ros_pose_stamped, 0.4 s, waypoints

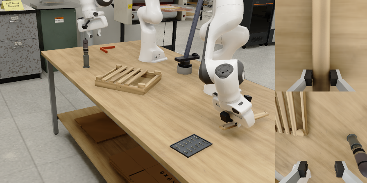R 516 -296 242, -11 23 -97, 59 -76 -25, 46. L 322 726 49, -42 -3 -91, -1 100 -3, 28. Camera 1286 1488 658, -49 -79 -38, -86 52 3
right_pose: {position: {x: 0.5165, y: -0.2960, z: 0.2425}, orientation: {x: -0.939, y: -0.318, z: 0.016, w: 0.130}}
right_gripper: {position: 0.0458}
left_pose: {position: {x: 0.3224, y: 0.7261, z: 0.0485}, orientation: {x: -0.001, y: -0.976, z: 0.016, w: 0.215}}
left_gripper: {position: 0.0280}

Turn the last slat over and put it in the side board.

right_pose: {position: {x: 0.4691, y: -0.2121, z: 0.2264}, orientation: {x: -0.891, y: -0.263, z: 0.058, w: 0.364}}
left_pose: {position: {x: 0.3435, y: 0.6471, z: 0.0904}, orientation: {x: -0.006, y: -0.971, z: 0.108, w: 0.212}}
left_gripper: {position: 0.0000}
